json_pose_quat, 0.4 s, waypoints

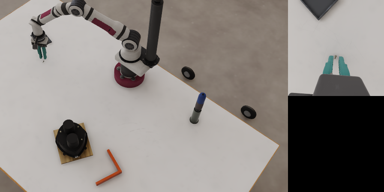R 240 -427 38, 6 4 -100, -50 86 0, 13. Camera 989 764 1655, -47 -31 -83, -63 78 6
{"arm": {"position": [0.240, -0.427, 0.038], "rotation": [0.035, -0.260, 0.965, 0.012], "gripper": 0.013}}

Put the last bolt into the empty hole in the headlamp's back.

{"arm": {"position": [0.238, -0.428, 0.037], "rotation": [0.280, -0.247, 0.925, 0.075], "gripper": 0.018}}
